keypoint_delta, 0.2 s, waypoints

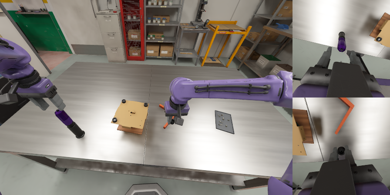R 129 455 292, 1 100 0, 100 -1 5, 24. L -383 334 283, 0 100 0, 100 0 -2, 60. Base. Head -3 45. Camera 588, 0 71 71, 100 0 0

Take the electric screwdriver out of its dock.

R425498497521500500475501498 L500500500500500500500500500 B500500500 E499500
